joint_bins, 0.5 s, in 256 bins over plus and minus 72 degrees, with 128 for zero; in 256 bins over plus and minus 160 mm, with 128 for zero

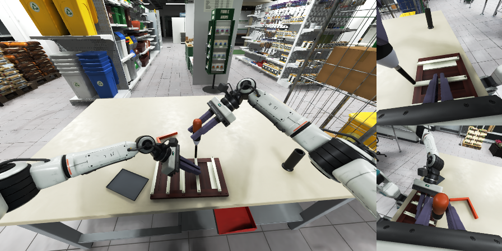R joints 69 28 -54 67 -72 86 -66, 545 -53 192, -13 75 -65, 98 17 0, 36. L joints 67 28 -88 86 -74 43 -51, 469 -67 38, -3 -74 -67, -100 3 0, 8. Torso joints 314. Base. Head -4 38. Camera 156 -6 536, 79 -6 -61, -7 -100 0

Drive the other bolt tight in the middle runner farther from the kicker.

128 128 128 128 128 128 127 51 128 128 128 128 128 128 128 18 128 128 128 128 128 128
